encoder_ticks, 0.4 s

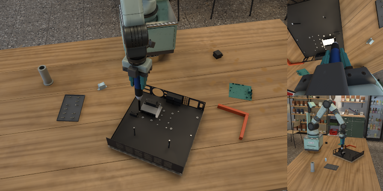R joints 21 31 14 119 -13 33 34, 407 -100 198, -1 1 -100, -53 -85 0, 32. Camera 1050 -164 892, -64 8 -76, 15 99 -2
2290,2397,2206,3397,1904,2421,2432,32

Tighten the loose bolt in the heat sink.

2307,2353,2220,3393,1924,2467,2411,0
